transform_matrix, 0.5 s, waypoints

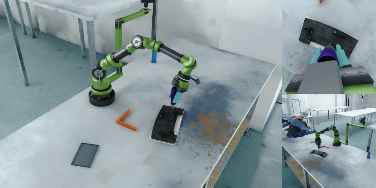R 478 69 176, -20 -24 -95, -79 62 1, 42. Camera 996 -1009 1005, -47 68 -56, 81 58 3
matrix: -0.585 -0.787 -0.195 0.478 -0.750 0.617 -0.240 0.069 0.309 0.006 -0.951 0.176; gripper: 0.042

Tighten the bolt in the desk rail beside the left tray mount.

matrix: -0.585 -0.787 -0.194 0.477 -0.750 0.616 -0.239 0.069 0.308 0.006 -0.951 0.171; gripper: 0.032
